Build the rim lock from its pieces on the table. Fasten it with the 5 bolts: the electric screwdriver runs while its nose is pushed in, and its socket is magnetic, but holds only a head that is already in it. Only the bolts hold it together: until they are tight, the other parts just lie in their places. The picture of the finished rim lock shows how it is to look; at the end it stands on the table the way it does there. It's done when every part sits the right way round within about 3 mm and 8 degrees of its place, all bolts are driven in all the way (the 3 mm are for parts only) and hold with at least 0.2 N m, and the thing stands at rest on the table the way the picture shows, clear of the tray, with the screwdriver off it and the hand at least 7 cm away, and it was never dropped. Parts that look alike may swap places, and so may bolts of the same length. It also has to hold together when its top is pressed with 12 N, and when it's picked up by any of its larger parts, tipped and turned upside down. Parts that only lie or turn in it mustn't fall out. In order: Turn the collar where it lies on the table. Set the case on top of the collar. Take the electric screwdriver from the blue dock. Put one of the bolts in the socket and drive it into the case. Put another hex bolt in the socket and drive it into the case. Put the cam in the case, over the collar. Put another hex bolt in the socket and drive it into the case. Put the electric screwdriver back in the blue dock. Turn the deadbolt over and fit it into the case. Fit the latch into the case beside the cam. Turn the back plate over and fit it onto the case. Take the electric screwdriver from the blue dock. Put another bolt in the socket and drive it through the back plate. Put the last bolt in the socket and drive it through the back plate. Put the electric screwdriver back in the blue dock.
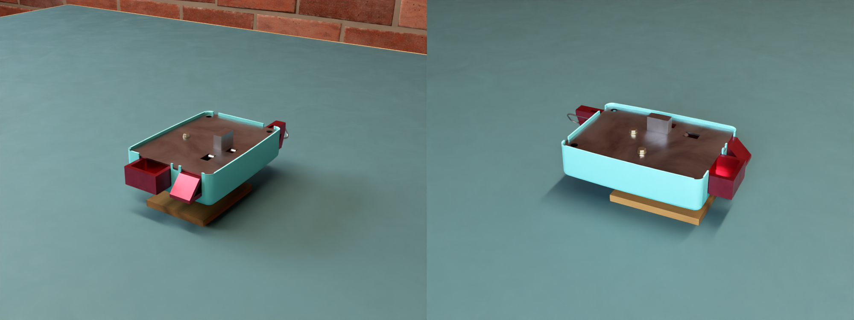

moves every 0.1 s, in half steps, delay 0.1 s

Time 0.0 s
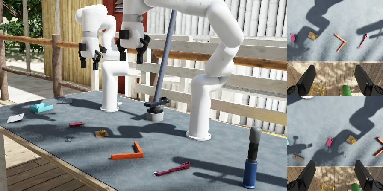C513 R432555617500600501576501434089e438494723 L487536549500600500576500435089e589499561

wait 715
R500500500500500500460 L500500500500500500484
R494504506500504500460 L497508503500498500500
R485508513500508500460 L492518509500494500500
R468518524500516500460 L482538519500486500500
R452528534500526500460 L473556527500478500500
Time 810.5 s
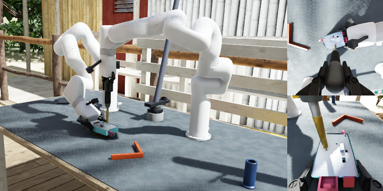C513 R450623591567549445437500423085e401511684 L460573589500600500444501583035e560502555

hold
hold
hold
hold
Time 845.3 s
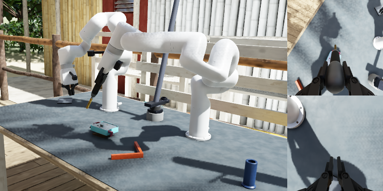C513 R385608711519597485421506439009e457495677 L451562581458588524525486596035e575525530

R453502599517504514500e458484540
R453502594516504513500
R453500599517504514500
R453502597517504514500
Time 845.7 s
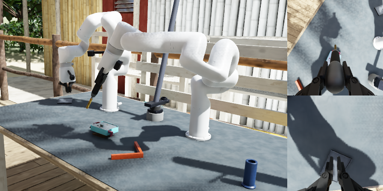C513 R375608732510599496419505442009e447492687 L451562581458588524525486596035e575525530

R450512594516504515500
R451526587517504517500
R462548567516504515500
R472558545514504514500
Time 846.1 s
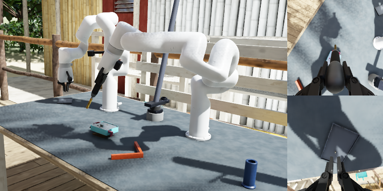C513 R367612749501600506416503445009e441491698 L451562581458588524525486596035e575525530

R482550524509502511500
R489532511506500508500
R494516506
hold
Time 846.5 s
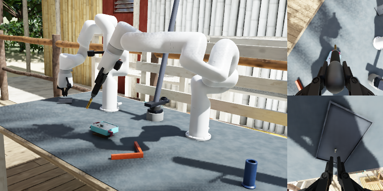C513 R364622754495599511415501447009e437492715 L451562581458588524525485596035e575525530

hold
hold
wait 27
R500502500501502501500
R500504500504504504500
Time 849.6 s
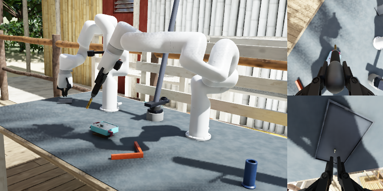C513 R363622754494599511415501447009e437492716 L451562581458588524525485596035e575525530

R503506500507504504500
R504508501511506506500
R501512499513506507500
R500518497510504507500
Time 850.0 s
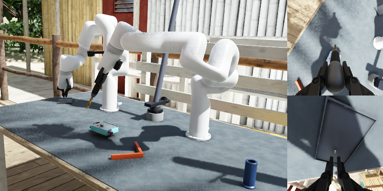C513 R364623754491598518413501450009e436493716 L451562581458588524525485596035e575525530

R500518497
R500514500501502501500
R500508500
R501506501
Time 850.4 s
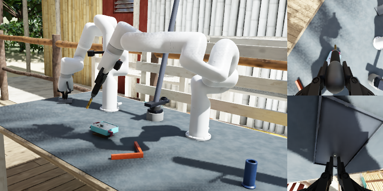C513 R364626754488597522412500452009e435493719 L451562581458588524525485596035e575525530

hold
R500502500
hold
hold
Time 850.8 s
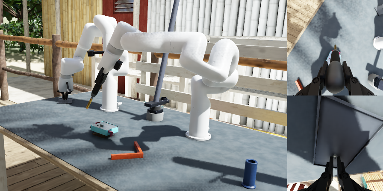C513 R364627754489597522412501452009e435494720 L451562581458588524525485596035e575525530

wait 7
R500502500500500500495
R500502500500500500495
R500502500500500500495
hold
R499502499500498500494
hold
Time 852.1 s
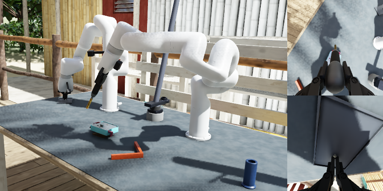C513 R364627754489597522412501452002e435494720 L451562581458588524525485596035e575525530

hold
hold
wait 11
R501494499
R501478499
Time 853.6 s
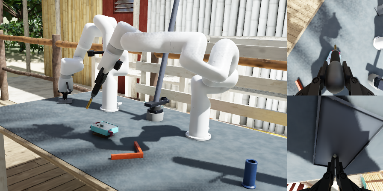C513 R364627754489597522413501451002e435494720 L451562581458588524525485596035e575525530

R503458497500500500500
R506444489497498497500
R514440472496496493500e534490391
R518432453494494489500
